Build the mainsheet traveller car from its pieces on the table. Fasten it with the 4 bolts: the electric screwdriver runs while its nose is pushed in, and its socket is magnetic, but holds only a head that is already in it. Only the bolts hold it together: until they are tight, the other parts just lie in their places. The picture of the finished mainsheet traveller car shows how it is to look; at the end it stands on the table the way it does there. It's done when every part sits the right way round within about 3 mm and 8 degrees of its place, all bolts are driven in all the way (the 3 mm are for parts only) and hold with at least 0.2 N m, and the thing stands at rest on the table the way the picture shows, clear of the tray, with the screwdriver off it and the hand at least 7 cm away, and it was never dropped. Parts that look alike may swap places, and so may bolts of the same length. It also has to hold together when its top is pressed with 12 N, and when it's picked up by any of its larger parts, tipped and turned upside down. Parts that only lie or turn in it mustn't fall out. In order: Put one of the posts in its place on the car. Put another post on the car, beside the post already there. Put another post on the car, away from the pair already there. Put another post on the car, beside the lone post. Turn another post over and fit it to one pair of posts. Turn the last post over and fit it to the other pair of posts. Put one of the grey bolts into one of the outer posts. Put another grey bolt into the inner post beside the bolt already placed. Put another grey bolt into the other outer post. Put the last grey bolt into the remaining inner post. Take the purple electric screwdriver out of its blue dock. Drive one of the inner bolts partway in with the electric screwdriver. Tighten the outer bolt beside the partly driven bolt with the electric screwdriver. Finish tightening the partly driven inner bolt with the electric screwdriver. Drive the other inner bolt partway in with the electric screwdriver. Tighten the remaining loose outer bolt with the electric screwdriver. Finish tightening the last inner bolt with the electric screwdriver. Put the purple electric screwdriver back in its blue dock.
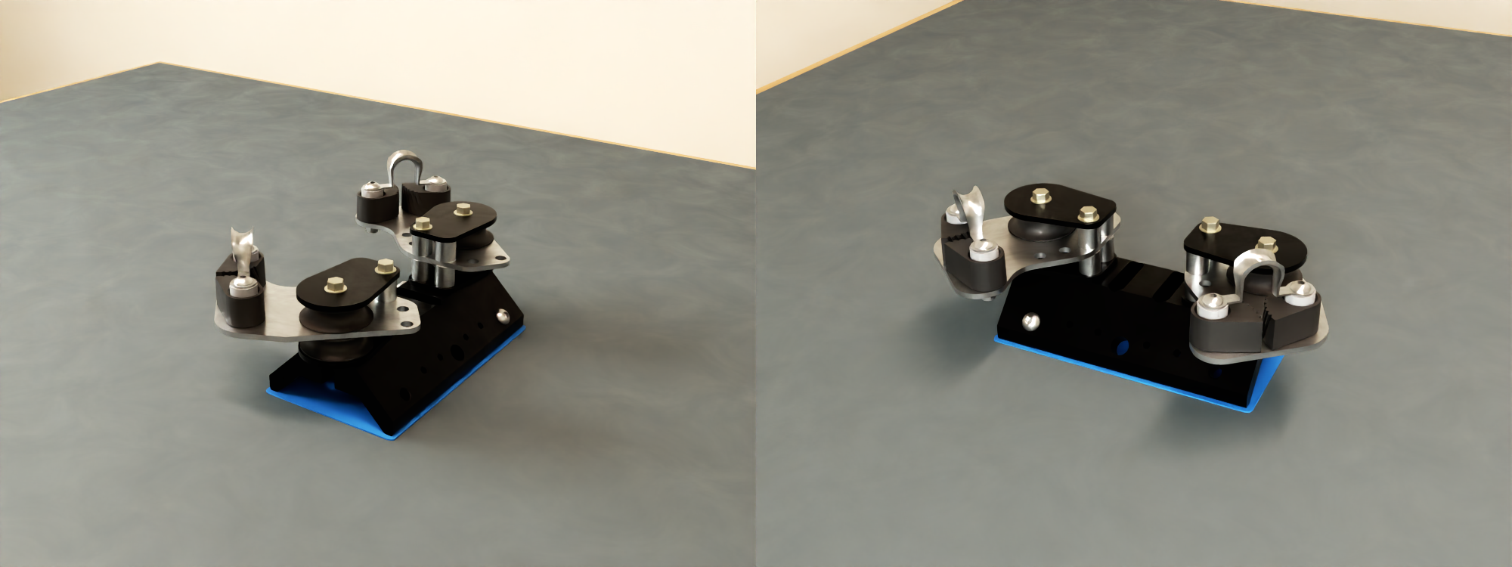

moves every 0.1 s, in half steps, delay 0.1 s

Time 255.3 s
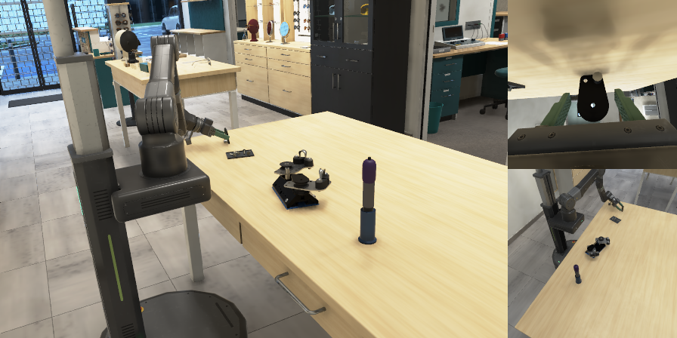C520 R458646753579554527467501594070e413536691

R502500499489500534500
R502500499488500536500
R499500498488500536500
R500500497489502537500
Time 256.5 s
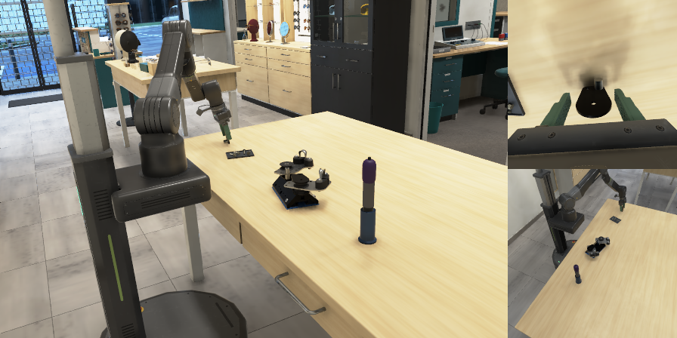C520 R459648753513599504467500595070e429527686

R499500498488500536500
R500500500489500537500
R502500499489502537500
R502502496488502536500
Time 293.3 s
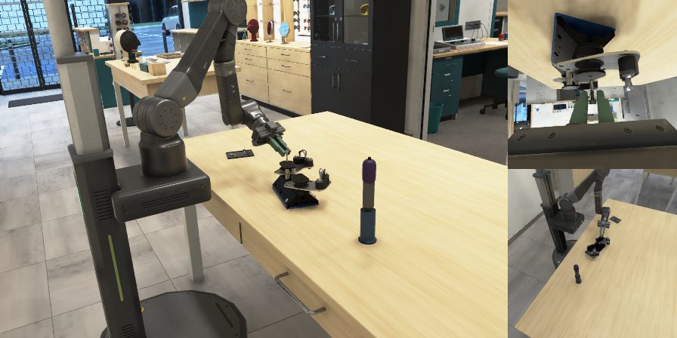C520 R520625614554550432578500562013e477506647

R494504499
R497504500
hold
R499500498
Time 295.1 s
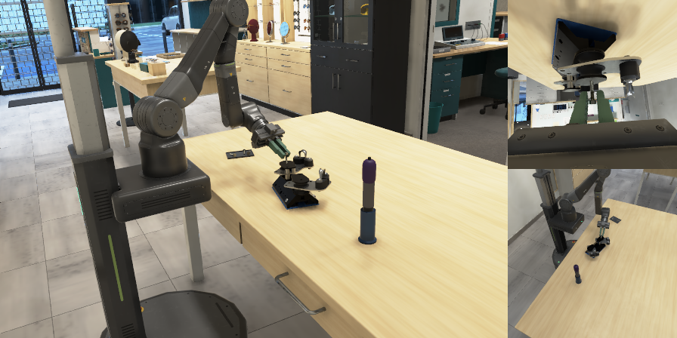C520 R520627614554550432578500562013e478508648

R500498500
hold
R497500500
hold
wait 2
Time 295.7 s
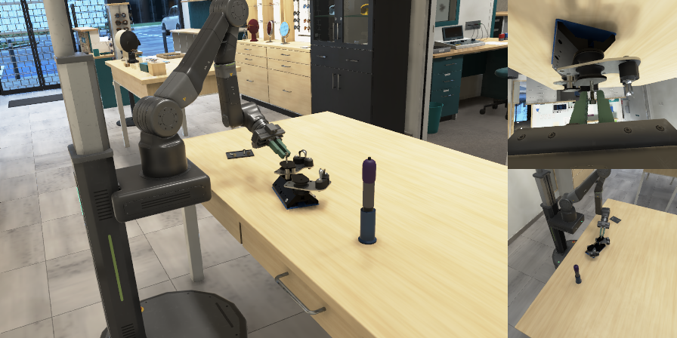C520 R520627614554550432578500562013e478508648

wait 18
R497500500
hold
R497502500
hold
hold
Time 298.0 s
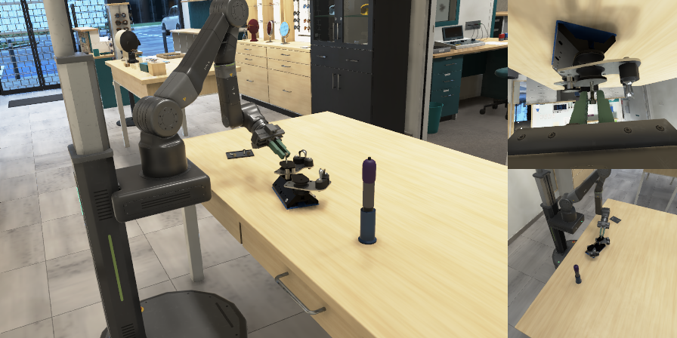C520 R519627615554550432578500562013e478508649

R500500497
hold
R497500500
hold
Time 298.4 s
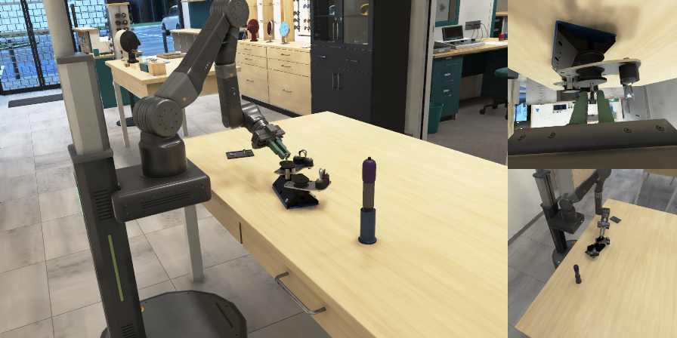C520 R519628615554550432578500562013e479509649

R497502500
R499504498
hold
R499502498
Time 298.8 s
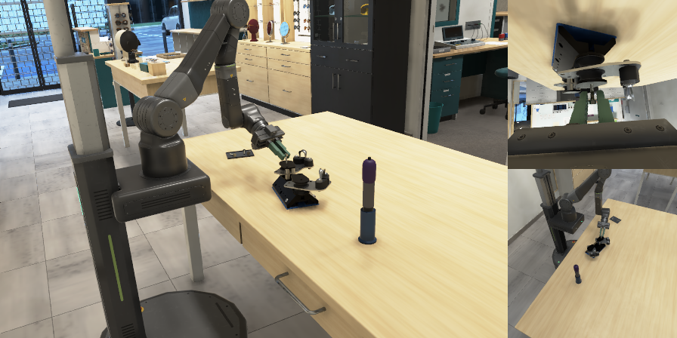C520 R519628615554550432578501562013e479509649

R499506498
R499506498
R499504498
R499504498
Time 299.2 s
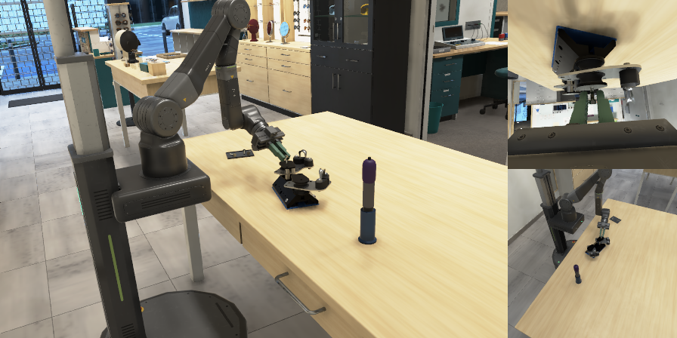C520 R519630615554550432578500562013e480510650

R499504498
R499502498
R499502498
hold
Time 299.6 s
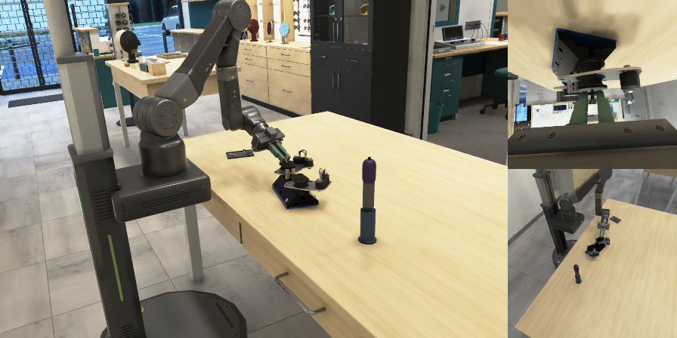C520 R519630615554550432578500562013e480511650

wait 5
R499498498500500500514
R499498498500500500511
hold
hold
hold
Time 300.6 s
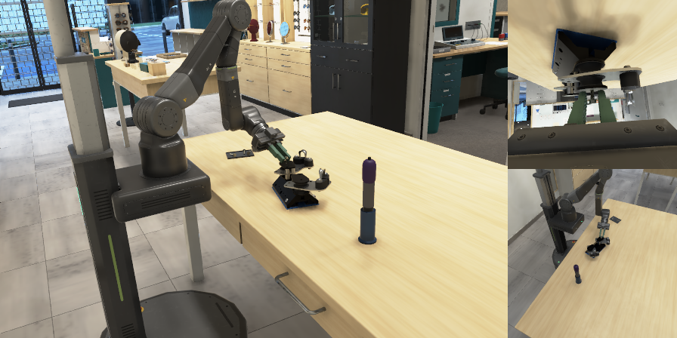C520 R519630615554550432578501562026e480511650

hold
hold
hold
hold
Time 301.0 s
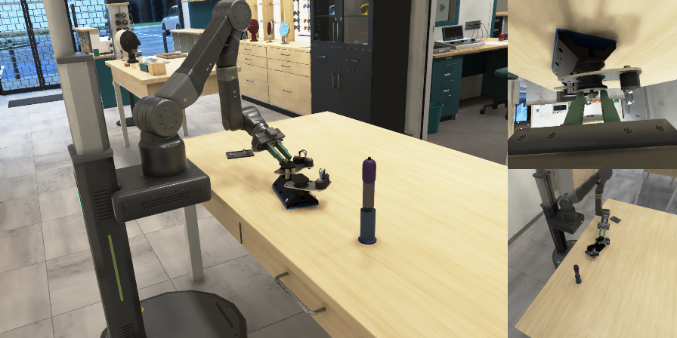C520 R519630615554550432578501562024e480511650

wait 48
R499498498
R499490498
R497478500
R494466505505500503500
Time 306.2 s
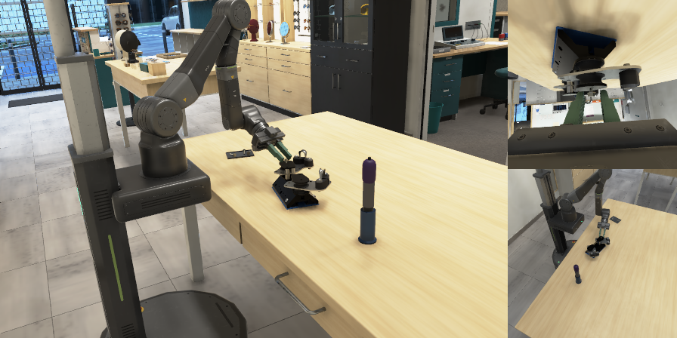C520 R519628615554550432578501562024e479509649

R488460514512500508500
R479464532518500513500
R470472552523500520500
R461480567527500522500
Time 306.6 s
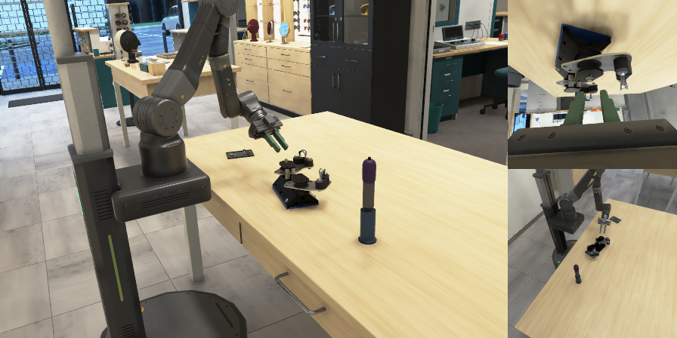C520 R515621622548563439578501563024e466497643

R456486573527500522495
R453490579527500522500
R451494586527500522500
R449498587529500523505
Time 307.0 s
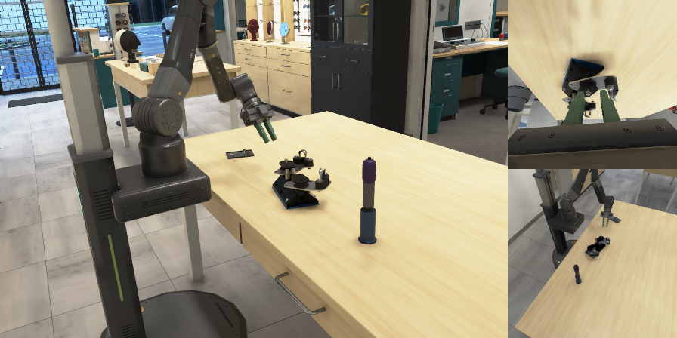C520 R505619640536582455578500563020e453489641

R449500584529502523500
R450504581529502523500
R450510581529500523500
R449514584529500523500
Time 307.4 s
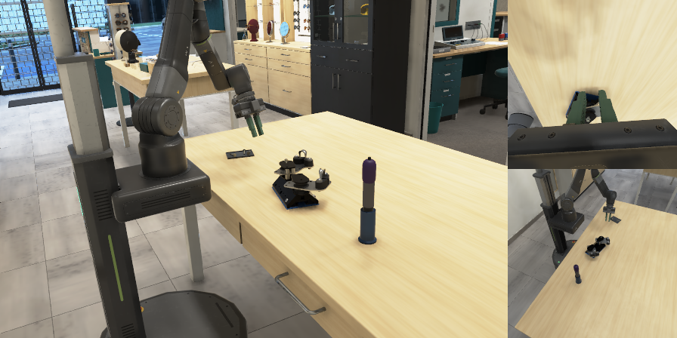C520 R494620658521594474578500563019e446487640

R449516587529500523500
R450520588529500523500
R454526586529500523500
R455532582529500523500
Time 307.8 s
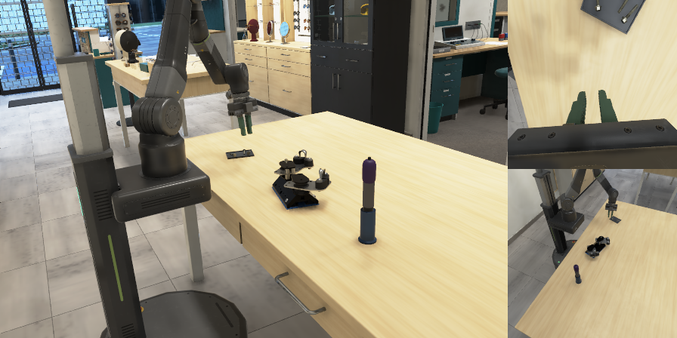C520 R482624678504600495578500563019e444488644

R457536578529502523500
R459542577529502523500
R462550574527500524500
R466558563526500523500
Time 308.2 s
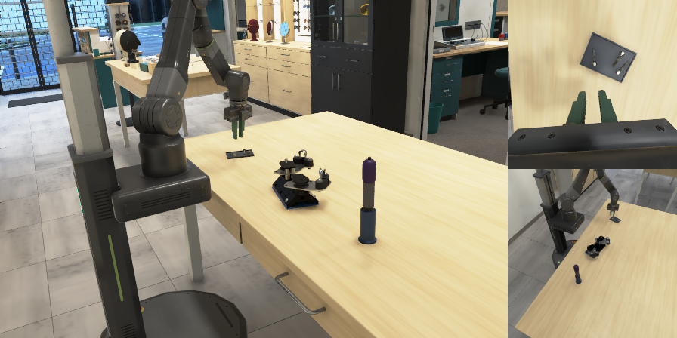C520 R473634696487598516578500563019e448495653

R472562548525500518500
R483558527518500513500
R492550509510500510500
R496536501505500506500
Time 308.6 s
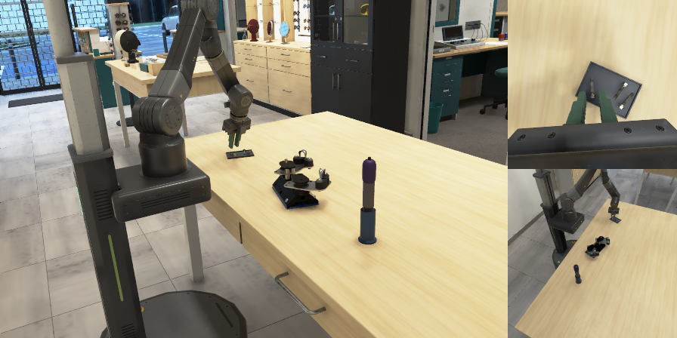C520 R468646704477593529578500563019e455505662

R497522497
R499510496
hold
hold
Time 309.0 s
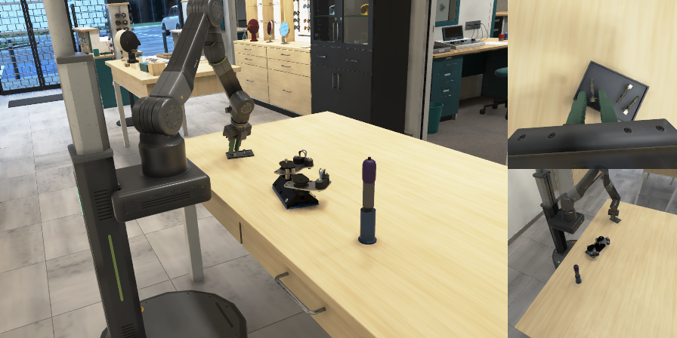C520 R468649704476592529578501563019e457507663

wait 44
R499502498
R500508500
R499510498
R499510498
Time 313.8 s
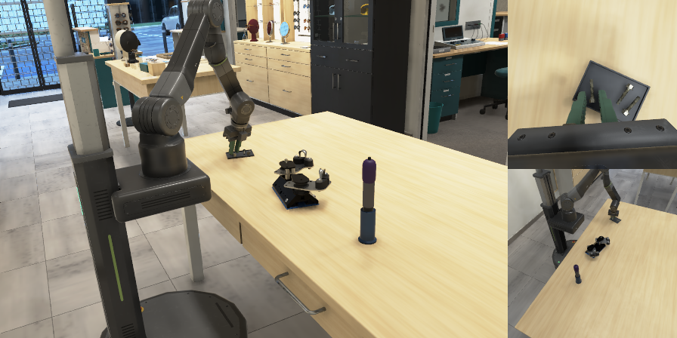C520 R468651704476592529578501563019e457508664

R497508497
R497508497
hold
hold
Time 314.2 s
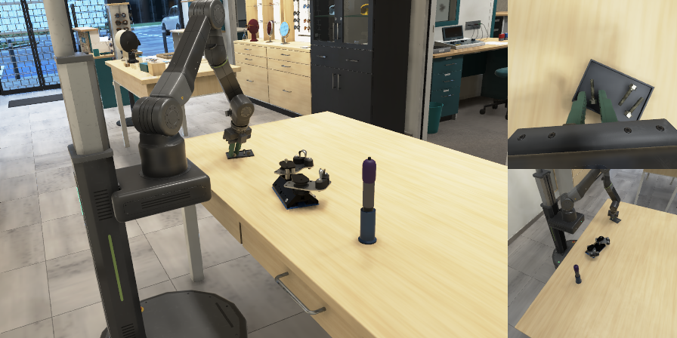C520 R468653704476592529578501563019e458510666

R500498497502500499481
hold
hold
hold
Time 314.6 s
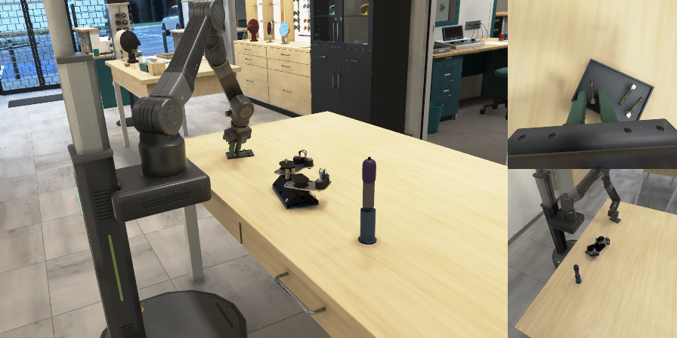C520 R468653704476592530578500563014e458510666

hold
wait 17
R499496498
R499488498
R499478498
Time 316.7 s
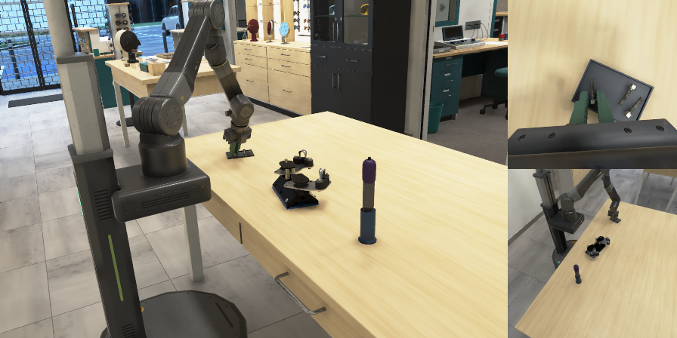C520 R468652704476592530578500563013e458510665

R501460494497500500500
R506444488492500496500
R514432473485502491500
R523426456479504486500
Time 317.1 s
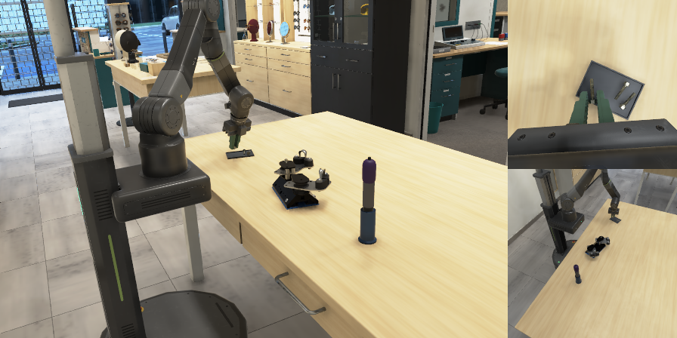C520 R470641701479595524578501563013e452501658

R531430439476504483500
R535438428472504481500
R537446419469504481500
R540454412469504481500
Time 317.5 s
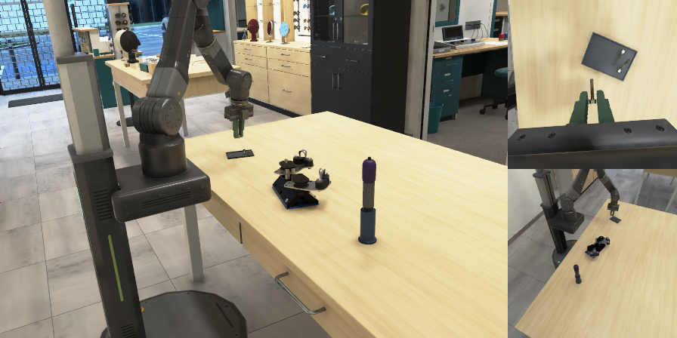C520 R476628689491599508580503560013e447492649

R543462407471504480500
R546466404469504481500
R548470403469504481500
R546474401469504481500
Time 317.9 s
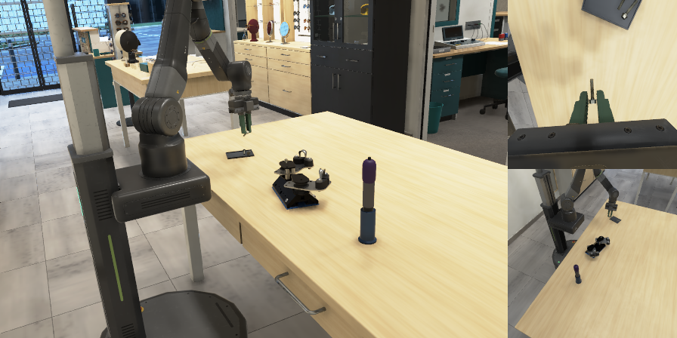C520 R487619666506598483583504556013e445486639

R546478401469504481500
R548482400469504481500
R548486400468504479500
R546490401468504479500
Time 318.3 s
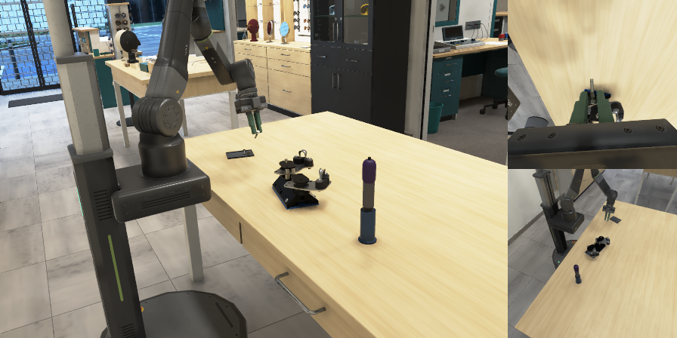C520 R498615645519590462585504553013e448485636

R545496403469504481500
R544498401469504481500
R545500403469504481500
R545502405468504479500
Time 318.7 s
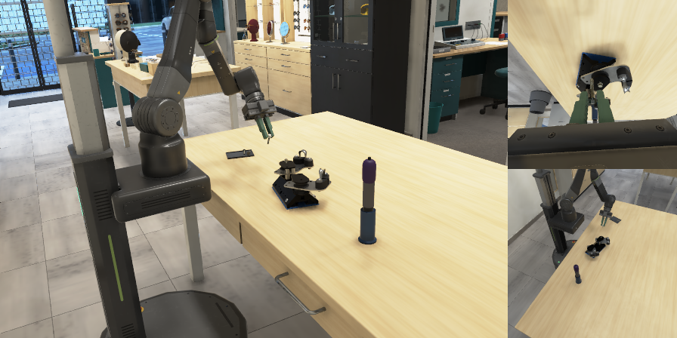C520 R508614624530576442587503549013e457488636

R542508412468504479500
R540514422471504480500
R531520437473504483500
R522526454477502488500
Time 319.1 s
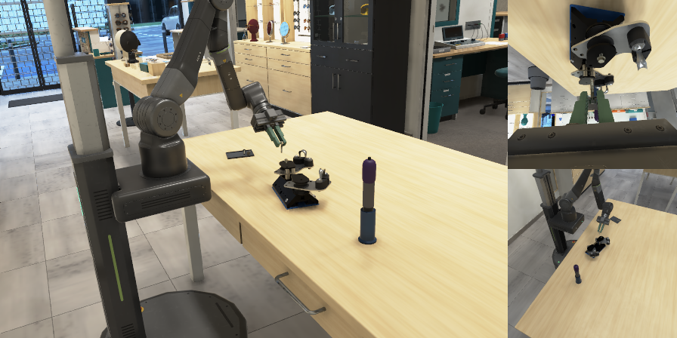C520 R517617608537556426589501545013e472497639

R513528472485502491500
R503528485492502493500
R499526493
R499520496
